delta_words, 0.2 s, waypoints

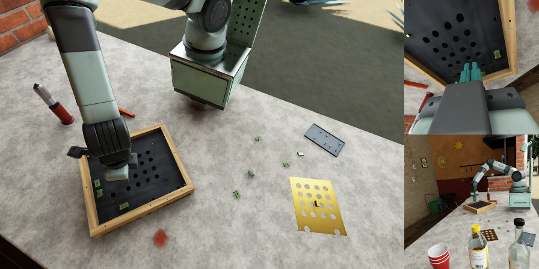R -201 536 193, -16 99 -1, 18 2 -98, 6. Camera 644, 5 84 54, 100 -6 0

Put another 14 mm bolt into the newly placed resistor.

R left 49 down 6 near 1 tipnear 1 ccw 9 tipright 1 close 6
